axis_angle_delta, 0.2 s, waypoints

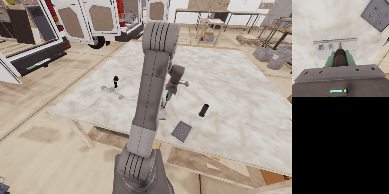R 502 -262 162, 6 12 -99, -98 17 -4, 32. Base. Camera -86 -12 736, 73 -10 -68, -13 -99 0

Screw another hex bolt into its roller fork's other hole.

position: -0.9 -1.9 -0.5; rotation: 0.89 -0.45 0.00 8.3; gripper: 2.3
base: 0.0 0.0 0.0
